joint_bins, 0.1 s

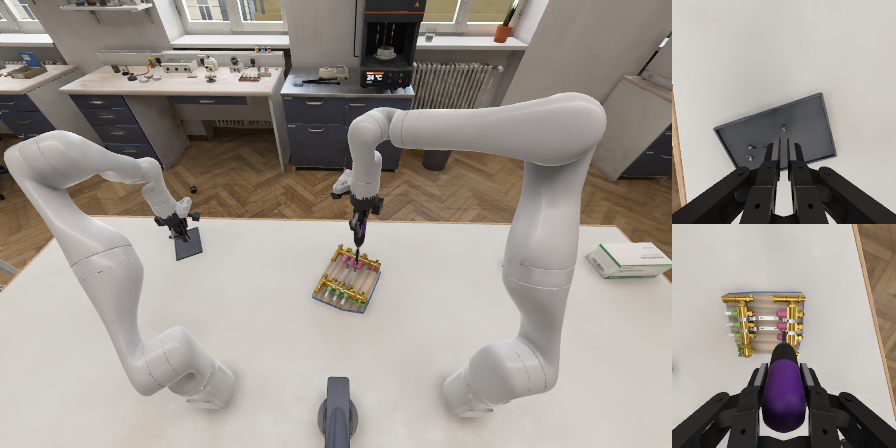R joints 10 30 -39 84 19 72 14, 448 -58 248, 0 1 -100, 91 -41 0, 35. L joints -38 51 -14 79 14 52 100, 552 610 54, 0 0 -100, -99 -17 0, 7. Camera -81 2 826, 68 2 -73, 3 -100 0

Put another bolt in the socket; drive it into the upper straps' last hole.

128 129 128 129 129 126 128 0 128 128 128 128 128 128 128 26
